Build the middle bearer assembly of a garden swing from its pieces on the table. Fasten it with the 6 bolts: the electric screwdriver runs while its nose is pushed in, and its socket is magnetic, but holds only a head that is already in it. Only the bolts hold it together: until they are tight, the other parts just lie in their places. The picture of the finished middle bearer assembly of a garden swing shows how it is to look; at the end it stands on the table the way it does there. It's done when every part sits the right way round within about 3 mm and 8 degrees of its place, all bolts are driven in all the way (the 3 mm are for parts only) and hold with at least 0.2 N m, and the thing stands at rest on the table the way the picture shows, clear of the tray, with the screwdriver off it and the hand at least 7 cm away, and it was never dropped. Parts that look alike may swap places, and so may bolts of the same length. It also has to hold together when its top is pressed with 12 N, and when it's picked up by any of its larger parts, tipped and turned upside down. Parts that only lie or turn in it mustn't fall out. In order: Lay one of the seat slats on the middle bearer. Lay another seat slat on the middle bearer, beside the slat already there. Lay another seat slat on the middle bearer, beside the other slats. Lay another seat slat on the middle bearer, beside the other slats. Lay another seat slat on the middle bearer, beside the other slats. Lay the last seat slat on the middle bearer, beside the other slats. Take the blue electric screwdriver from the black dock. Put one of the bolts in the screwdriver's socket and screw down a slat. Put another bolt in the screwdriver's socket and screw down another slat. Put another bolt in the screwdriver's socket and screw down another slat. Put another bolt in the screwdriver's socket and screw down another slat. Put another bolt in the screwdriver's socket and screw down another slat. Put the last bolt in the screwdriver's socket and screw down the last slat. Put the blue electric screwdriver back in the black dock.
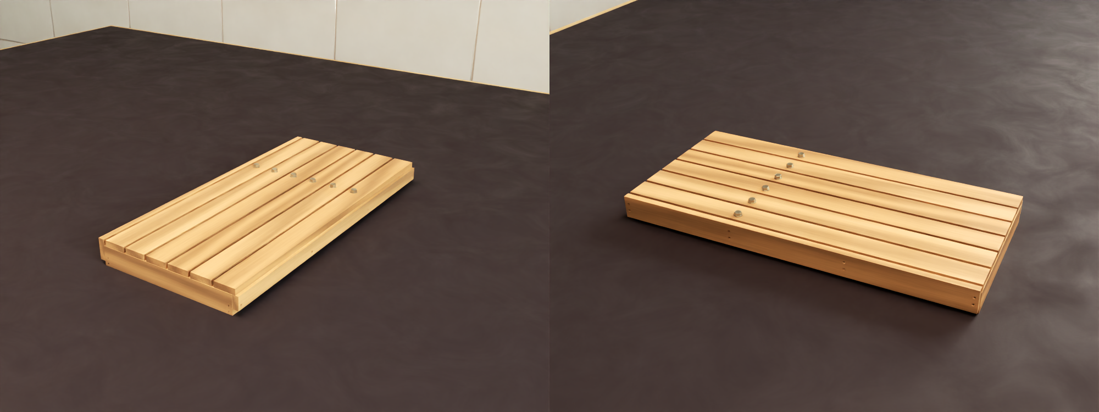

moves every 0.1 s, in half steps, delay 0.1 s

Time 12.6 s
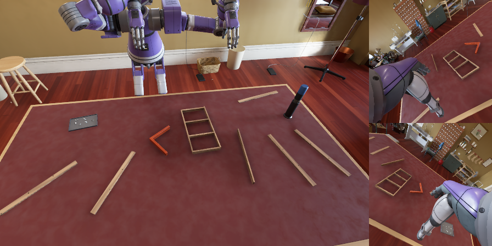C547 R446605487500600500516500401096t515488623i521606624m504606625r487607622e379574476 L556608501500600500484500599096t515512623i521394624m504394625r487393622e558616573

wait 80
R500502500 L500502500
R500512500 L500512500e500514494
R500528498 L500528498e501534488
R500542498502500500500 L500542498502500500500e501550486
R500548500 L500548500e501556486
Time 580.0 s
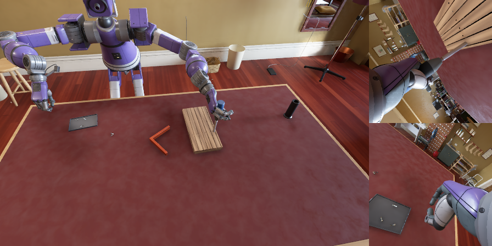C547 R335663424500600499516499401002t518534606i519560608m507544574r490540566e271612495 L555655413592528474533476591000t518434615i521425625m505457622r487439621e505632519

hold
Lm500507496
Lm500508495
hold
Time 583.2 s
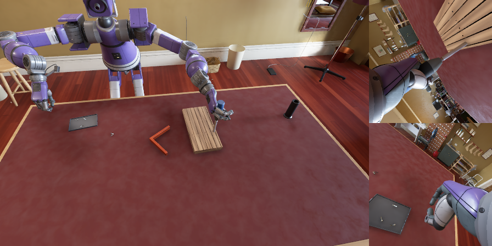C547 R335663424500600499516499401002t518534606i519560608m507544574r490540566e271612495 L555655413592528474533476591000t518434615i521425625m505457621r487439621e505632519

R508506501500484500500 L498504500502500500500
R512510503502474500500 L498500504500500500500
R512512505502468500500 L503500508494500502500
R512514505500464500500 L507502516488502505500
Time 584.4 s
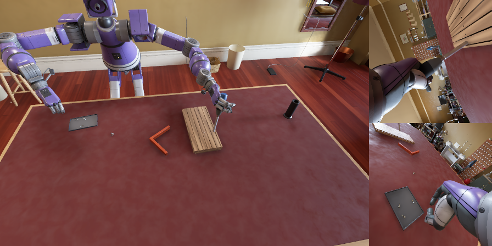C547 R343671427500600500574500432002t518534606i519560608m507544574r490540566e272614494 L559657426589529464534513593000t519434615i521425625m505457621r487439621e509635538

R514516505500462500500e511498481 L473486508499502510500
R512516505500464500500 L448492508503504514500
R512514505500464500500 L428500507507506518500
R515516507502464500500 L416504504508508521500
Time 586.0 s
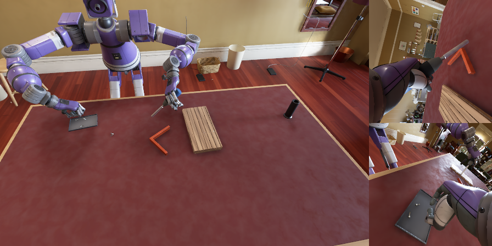C547 R356684431500600500592500538002t518534606i519560608m507544574r490540566e289621474 L491660431549574454544525586000t520434615i522425625m506456622r487439621e511631541

R515516509500464500500 L408506507504512522500m500508496
R517516507500464500500 L410508509504512522500m500505498e490520477
R514514505500464500500 L422504508503510520500
R514514503500466500500e538502477 L436500505503508516500m500506497
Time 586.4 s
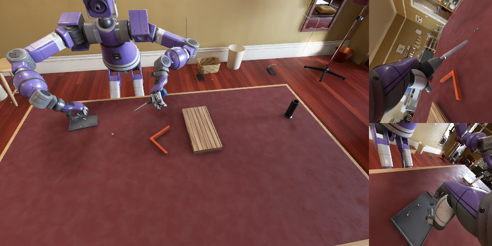C547 R359688433500600500578500562002t518534606i519560608m507544574r490540566e296624468 L471662432533582453546530584000t519434615i522425625m505457622r487439621e509636537

R510512501500472500500 L454500503501504510500m500508495
R506506502500480502500 L472500502500502506500
R502504502500490502500 L486500501t502473478m500507496
Lm500504499
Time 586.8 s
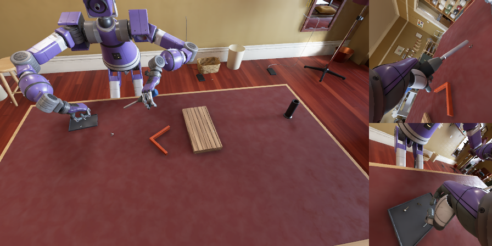C547 R362690434500600501563500578002t518534606i519560608m507544574r490540566e303625465 L459663433524585453547532582000t519433615i522425625m505458621r487439621e507640533

hold
Lm500507496
Lm499510494
hold
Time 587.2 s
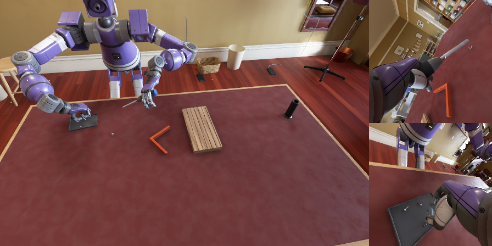C547 R362691433499600500562500579002t518534606i519560608m507544574r490540566e303625464 L459663433524585453547533582000t520434615i522425625m506456622r487439621e507640533

Lm500505498
Lm500503499
Lm500504498
Lm500507496
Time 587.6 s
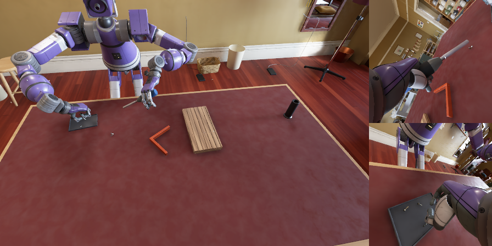C547 R362691433499600500562500578002t518534606i519560608m507544574r490540566e303625464 L459663433524585453547533582000t519433615i522425625m505457622r487439621e507640533

Lm500508496
hold
Lm500505498
Lm500504498
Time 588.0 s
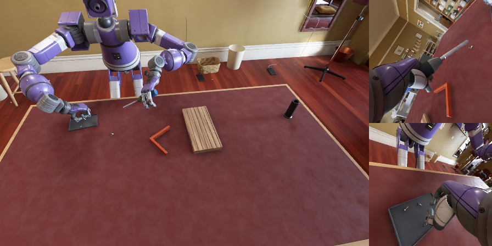C547 R362691433499600500562500578002t518534606i519560608m507544574r490540566e303625464 L459663433524585453547533582000t519433615i522425625m505458621r487439621e507640533

Lm500506497
Lm499510494
hold
Lm500507496
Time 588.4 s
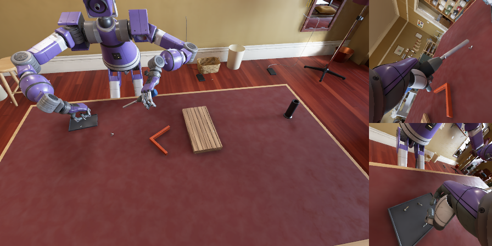C547 R362691433499600500562500578002t518534606i519560608m507544574r490540566e303625464 L459663433524585453547533582000t520433615i522425625m505457621r487439621e507640533

Lm500504498
R500500502 Lm500504499
R495506510
R489512517 Lm500508496
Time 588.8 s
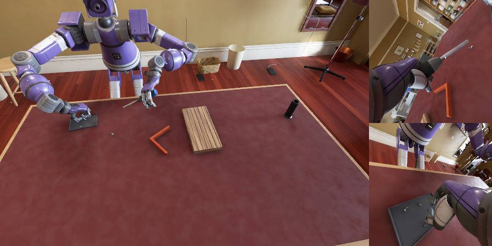C547 R362691434499600500562500578002t518534606i519560608m507544574r490540566e303625464 L459663433524585453547533582000t519433615i522425625m505457621r487439621e507640533

R488518521500498500500 Lm499510494
R490522521 Lm500509495
R491522515 Lm500505497
R494522506 Lt502473478m500504499
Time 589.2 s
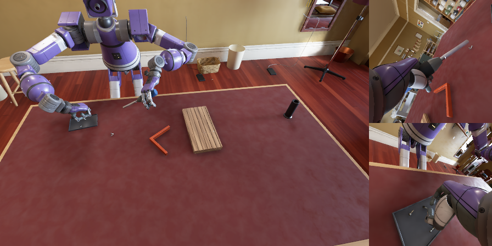C547 R359694438499600500561500579002t518534606i519560608m507544574r490540566e300626467 L459663433524585453547533582000t519433615i522425625m505458621r487439621e507640533

R498518502
R500514500 Lm500508496
R500510500 Lm499510493
R500508502 Lm500510494
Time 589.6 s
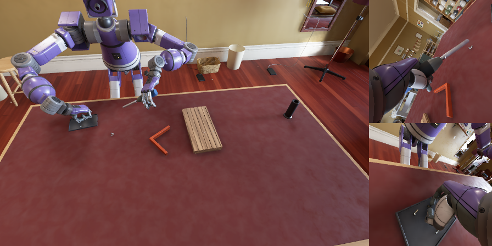C547 R359698439499600500561500579002t518534606i519560608m507544574r490540566e300628467 L459663433524585453547533582000t520433615i522425625m506456622r487439621e507640533

Li500510499m500505498
R500506500i499501501 Lm500502500
Rt499502500i499499501 Lm500504498
Rt500502499i500499500 Lm500506496
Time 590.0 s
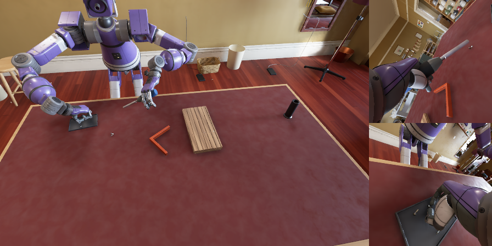C547 R359699439499600500561500579002t518535606i519559607m507544574r490540566e300628467 L459663433524585453547533582000t519433615i522425625m505457622r487439621e507640533

Rt500504498i500497499m500500498r500500498 Lm500506497
Rt501505497i501496498m500500497r500500497 Lm500508496
Rt501504498m500500497r500500497
Rt500503499i500497500m500500497r500500497
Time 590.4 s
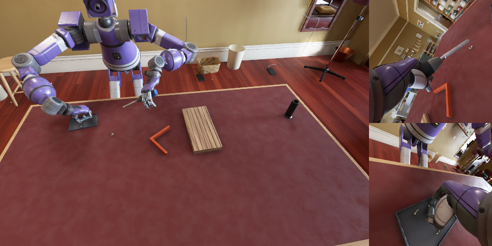C547 R359699439499600501561500579000t518539604i519556605m507544572r490540564e300629467 L459663433524585453547533582000t519433615i522425625m506457622r487439621e507640533

R500500500t500502500m500500497r500500497 Lm500505497
Rm500500497r500500497 Lm500504498
Rt500504499i500497500m500500497r500500497 Lm500505498
Rm500500497r500501497 Lm500509495
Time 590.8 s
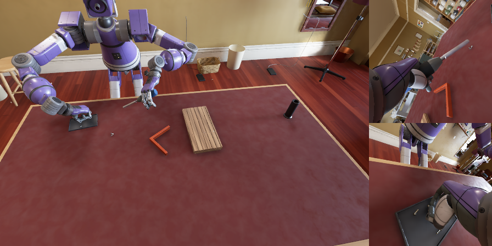C547 R359699439499600500561500579000t518540604i519554605m507544568r490540560e300629467 L459663433524585453547533582000t520433615i522425625m506457621r487439621e507640533

Rm500500497 Li500509499
Rt500501500i500500501m500500497r500501498 Lm500508496
Rt500498501i500502502m500501500r500501500 Lm500503499
R498506498500500498500m499500504r500500503
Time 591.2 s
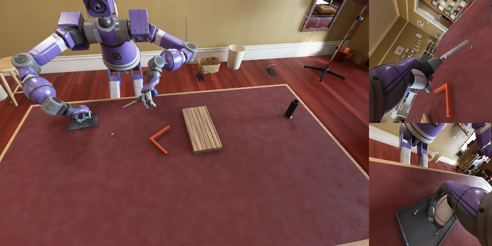C547 R359699439499600500561500579000t518540605i519554606m507544564r490541557e300629467 L459663433524585453547533582000t519433615i522425625m505458620r487439621e507640533

Rt500497501i499503502m499500506r500499505 Lm501503499
Rm500499506r500499505 Lm501503499
Rm500500504r500499504 Lm501505497
Lm500509495
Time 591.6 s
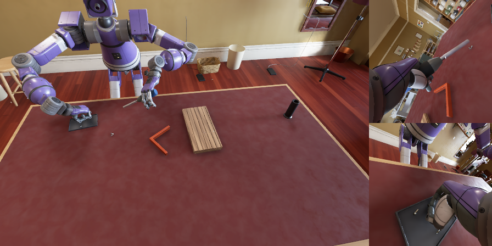C547 R359699439500600500561499579000t518538605i519555606m506543570r490541561e300629467 L459663433524585453547533582000t519433615i522425625m505456622r487439621e507640533

Rr500500502 Lm501506497
Rt500501500i500500501m500500501 Lm501504499
Rt500504499i500498500m500500499r500500499 Lm501505498
Rt501506498i501496499m500500497r500500497 Lm501507496
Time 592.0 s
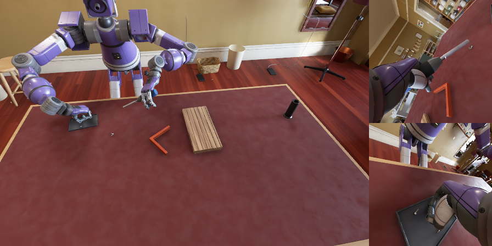C547 R359699439500600501561499579000t518538605i519555606m506543572r490540564e300629467 L459663433524585453547533582000t519433615i522425625m505457622r487439621e507640533

Ri501496499 Lm501506497
R498504498m500500497r500500497 Li499510499m501504498
Rt500504498m500500497r500500497 Lm501505497
Rt500503499i500497500m500500497 Lm501507496
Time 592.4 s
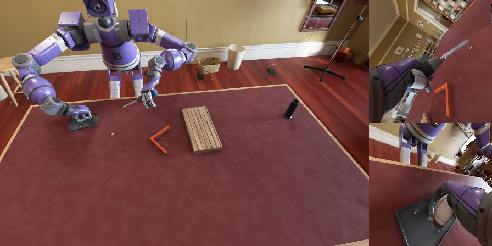C547 R359699439500600501561499579000t518540605i520554606m506543569r490540561e300629467 L459663433524585453547533582000t519433615i522425625m505457622r487439621e507640533

R498502500t500502499i500498500r500501498 Lt502474479m501504498
R500500500m500501499
R500496502m500501500r500501500
R500490502m500500501
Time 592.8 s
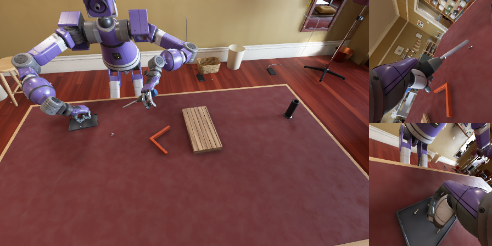C547 R359699438500600500561500579000t518540605i519554606m506544566r490541558e300629467 L459663433524585453547533582000t518433615i521425625m504457622r487439621e507640533

R498484500 Lm501505498
R498480500t500503499i500497499
R498478500t500504498i500496498m500501499r500500499 Lm501506496
R498478500t500505498m500501498r500501499 Lm500510494
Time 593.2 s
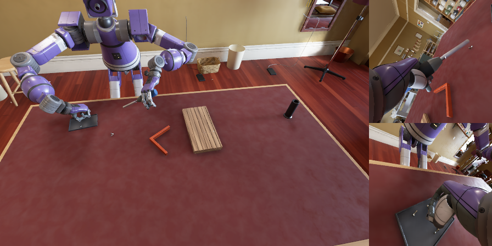C547 R358696439500600500561500579000t518541605i519554607m506544566r490542559e299627468 L459663433524585453547533582000t519433615i522425625m506456622r487439621e507640533

R500486500i501495498m500501498r500501498 Li500509499
R500494500m500500498 Lm500506497
Ri501495497 Li500510499
Rr500500499 Li500509499
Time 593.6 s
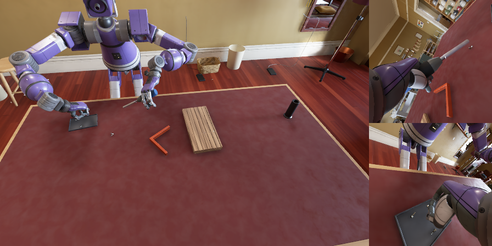C547 R358693439500600500561500579000t518541606i519554607m506545564r490543557e298626468 L459663433524585453547533582000t519433615i522426625m505458621r487439621e507640533

Rm500500499 Lm500507496
Lm500508496
R504494502500506500500 Lm500507496
R510486501500514500500 Lm500506498
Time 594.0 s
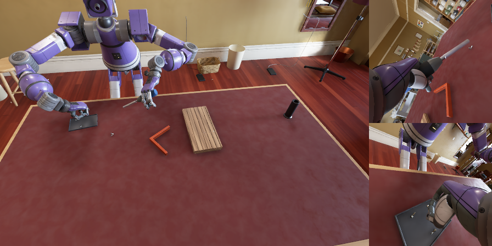C547 R358692439500600500561500579000t518541606i519553607m506545563r490543556e298626468 L459663433524585453547533582000t519433615i522426625m505458621r487439621e507640533

R514486499500524500500
R518492499500532500500 Lm500506497
R520496499500536500500e483492509 Lm500508495
R520496499500538500500
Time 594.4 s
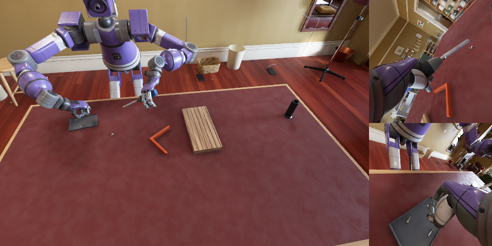C547 R361690439500600500574500568000t518541606i519553607m506545563r490543556e296626469 L459663433524585453547533582000t519433615i522426625m505457622r487439621e507640533

R520494499500538500500
R520496501500536500500 Lm500506497
R522498500500536498500
R522496498498538498500
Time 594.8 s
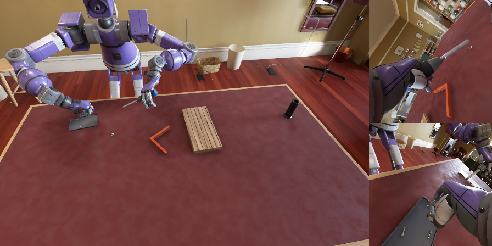C547 R366689438499600501590500544000t518541606i519553607m506545563r490543556e293624471 L459663433524585453547533582000t519433615i522426625m505458621r487439621e507641533

R520494501498536500500 Lm500507496
R518494501500536500500e490486507
R518496499500536500500
R522496498500536500500 Lm500506497
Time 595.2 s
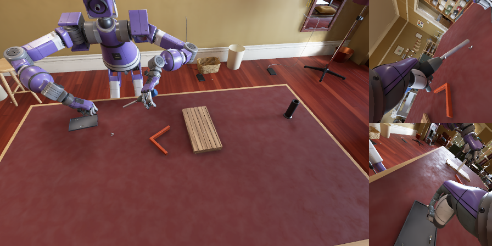C547 R370688438500600500599500517000t518541606i519553607m506545563r490543556e290623473 L459663433524585453547533582000t519433615i522426625m505458621r487439621e507640533

R522496500500536498500
R522494500500536498500
R520494501500538500500
R520496501500538500500e504482496 Lm500507496
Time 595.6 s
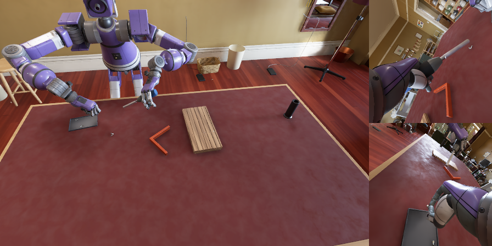C547 R375687438500600500599500489000t518541606i519553607m506545563r490543556e289620473 L459663433524585453547533582000t519433615i522426625m505457621r487439621e507640533

R520496501500536500500
R520496503500536500500i501495496 Lt502473479
R520496503500536500500 Lm500506498
R520496501500538500500 Lt503473478m500505498
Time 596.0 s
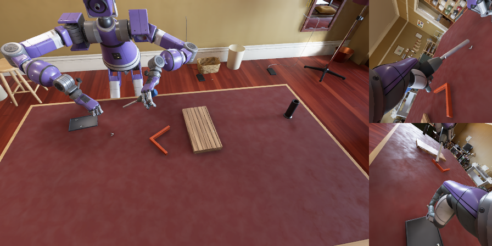C547 R380686438500600500593500462000t518541606i519553607m506545563r490543556e290618472 L459663433524585453547533582000t519433615i522426625m505458620r487439621e507640533

R520496501500538500500 Lm500506497
R520494501500536500500 Lm500508495
R520494501500538500500
R522496498498538498500 Lm500507496
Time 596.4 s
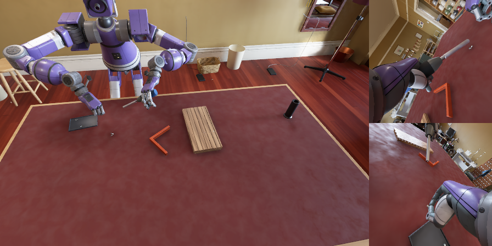C547 R384685438500600501578501438000t518541605i519554607m506545563r490543556e294620470 L459663433524585453547533582000t519433615i522426625m505457621r487439621e507640533

R522496498500536496500 Lm500506498
R524492498501534492500
R526492500503530484500e516512493 Lm500506497
R528492500504526476500t500504498 Lm500508495
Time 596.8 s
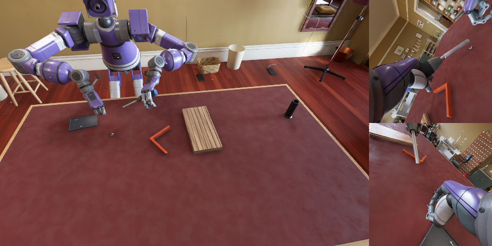C547 R389684438503600501558498419000t518541605i519554607m506545563r490543556e299624467 L459663433524585453547533582000t519433615i522426625m505457622r487439621e507640533

R530492500504522472500
R530492502504520472500
R530492500506522471500 Lm500506497
R532492498508522469500
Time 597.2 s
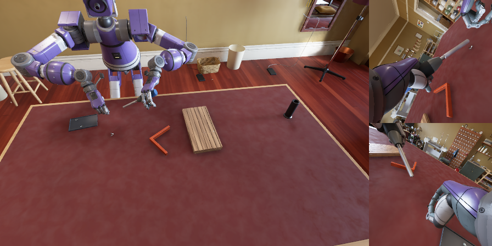C547 R397682438523597502542491409000t518541605i519553607m506545563r490543556e300629467 L459663433524585453547533582000t519433615i522426625m505458621r487439621e507640533

R532492498508520469500
R530492498510520471500
R530490498510520471500e510524501 Lm500507496
R532490500512520471500
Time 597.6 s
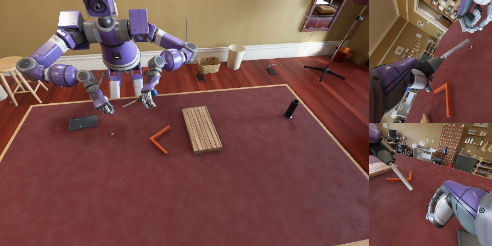C547 R404680437545589503524491403000t518541605i519553607m506545563r490543556e301636468 L459663433524585453547533582000t519433615i522426625m505457621r487439621e507640533

R530490500512518471500i501494496
R528490498512516473500t500504499 Lm500506498
R526490500509510481500
R522490502505506490500 Lm500506497
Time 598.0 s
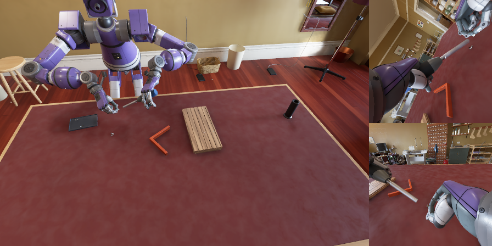C547 R412677437563577503509496400000t518541605i519553607m506545563r490543556e304642469 L459663433524585453547533582000t519433615i522426625m505457621r487439621e507640533

R512494501 Lm500508495
hold
hold
R500500500 Li499509499m500506497
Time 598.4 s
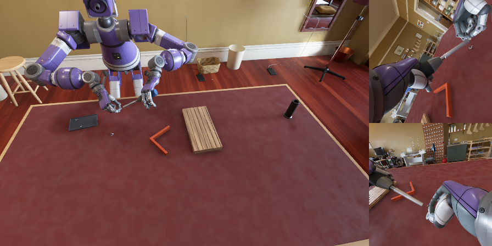C547 R415676437567574503506498400000t518541606i519554607m506545563r490543556e306643469 L459663433524585453547533582000t519433615i522426625m505458621r487439621e507640533

hold
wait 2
Lm500507496
hold
Lm500507497
